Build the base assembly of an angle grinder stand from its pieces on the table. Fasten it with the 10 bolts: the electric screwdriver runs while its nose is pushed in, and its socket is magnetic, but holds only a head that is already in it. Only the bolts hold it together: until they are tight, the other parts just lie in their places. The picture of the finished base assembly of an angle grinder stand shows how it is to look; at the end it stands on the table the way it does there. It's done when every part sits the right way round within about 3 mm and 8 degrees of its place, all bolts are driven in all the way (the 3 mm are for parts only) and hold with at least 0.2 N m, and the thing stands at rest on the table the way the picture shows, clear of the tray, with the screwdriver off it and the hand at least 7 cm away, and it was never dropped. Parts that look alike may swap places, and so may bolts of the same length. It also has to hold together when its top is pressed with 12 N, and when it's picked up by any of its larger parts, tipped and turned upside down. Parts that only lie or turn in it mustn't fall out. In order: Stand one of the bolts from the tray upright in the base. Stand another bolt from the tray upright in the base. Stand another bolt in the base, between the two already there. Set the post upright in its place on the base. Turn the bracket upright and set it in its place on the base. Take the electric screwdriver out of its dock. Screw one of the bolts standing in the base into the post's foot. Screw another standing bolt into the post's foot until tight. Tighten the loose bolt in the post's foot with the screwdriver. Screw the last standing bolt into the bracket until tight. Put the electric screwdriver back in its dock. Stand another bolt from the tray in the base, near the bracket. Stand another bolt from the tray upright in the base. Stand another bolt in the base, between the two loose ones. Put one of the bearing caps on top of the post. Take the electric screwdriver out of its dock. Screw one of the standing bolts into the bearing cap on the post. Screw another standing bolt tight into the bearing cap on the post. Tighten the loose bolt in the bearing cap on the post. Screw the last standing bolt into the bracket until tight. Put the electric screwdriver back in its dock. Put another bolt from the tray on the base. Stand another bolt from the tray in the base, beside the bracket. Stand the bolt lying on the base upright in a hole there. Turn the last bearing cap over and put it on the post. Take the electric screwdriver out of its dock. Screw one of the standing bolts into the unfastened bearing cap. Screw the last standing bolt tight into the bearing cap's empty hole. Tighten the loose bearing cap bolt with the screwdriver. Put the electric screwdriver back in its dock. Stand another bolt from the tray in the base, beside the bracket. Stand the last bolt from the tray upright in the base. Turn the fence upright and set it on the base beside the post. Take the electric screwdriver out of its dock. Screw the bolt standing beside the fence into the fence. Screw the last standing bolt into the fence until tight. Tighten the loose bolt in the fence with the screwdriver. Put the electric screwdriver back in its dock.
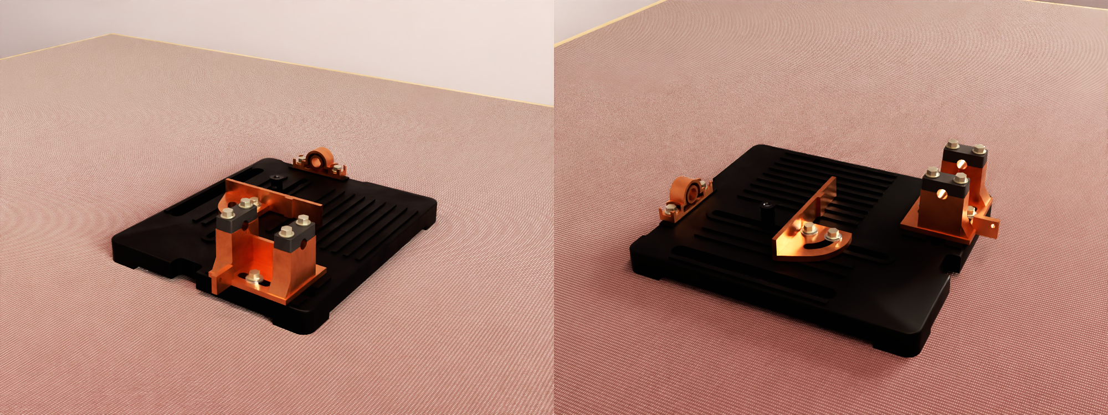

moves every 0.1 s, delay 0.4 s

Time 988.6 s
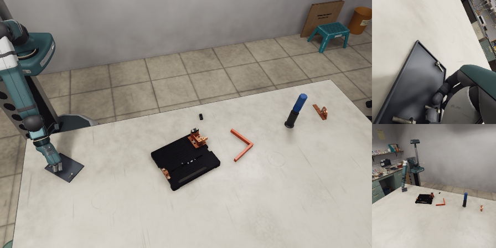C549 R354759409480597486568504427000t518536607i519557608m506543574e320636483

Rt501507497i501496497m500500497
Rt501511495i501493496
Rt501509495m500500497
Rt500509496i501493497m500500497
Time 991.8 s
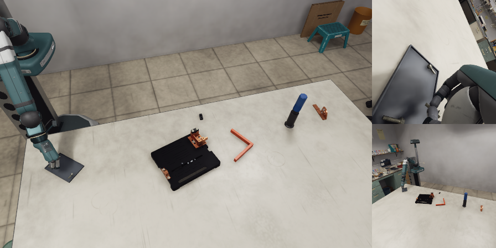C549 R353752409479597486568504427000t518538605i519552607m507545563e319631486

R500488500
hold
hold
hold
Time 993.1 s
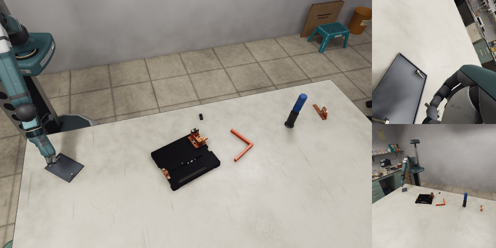C549 R353743409479597486568504427000t519538606i519552607m507545563e318625489

B558500499
B564500499
B568500499
B570500499
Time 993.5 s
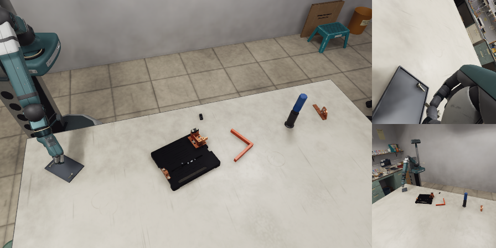C549 R368743408479597486568504427000t519538606i519552607m507545563e333625489

B570500499
B568500499
Ri502491493 B564500499
B558500500
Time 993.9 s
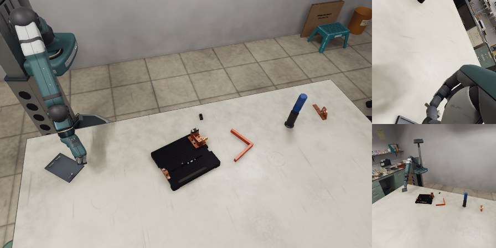C549 R395743408479597486568504427000t519538606i519552607m507545563e360625489

B550500500
B540500500
R499499501 B529500499
B518500500
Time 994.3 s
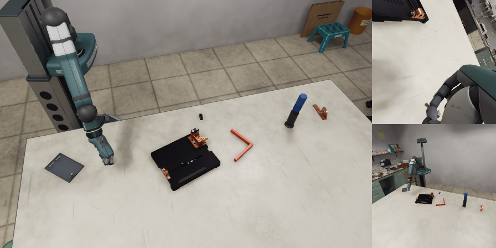C549 R419743407479597486568504426000t519538606i519552607m507545563e386625488

hold
hold
R500500500
hold
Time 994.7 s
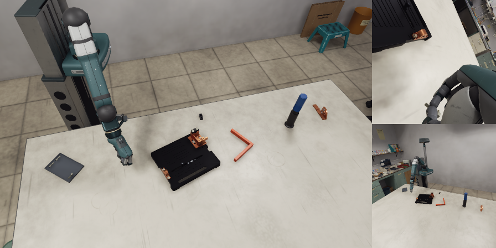C549 R434743407479597486568504426000t519538606i520552607m507545563e399625488

hold
hold
hold
hold
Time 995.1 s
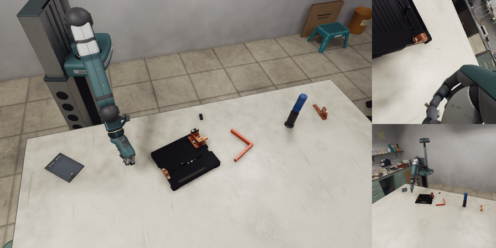C549 R435743407479597486568504426000t519538606i520552607m507545563e400625488

hold
hold
hold
hold
hold
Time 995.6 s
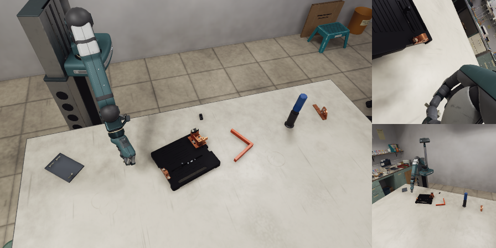C549 R435743407479597486568504427000t519538606i520552607m507545563e400625488

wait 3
R501500500
R505499500500500499500
R511497500501501498500
R521496499501502496500
R531495498501503494500
R539494498502504493500
R545493500503504492500
R548492502503504492500
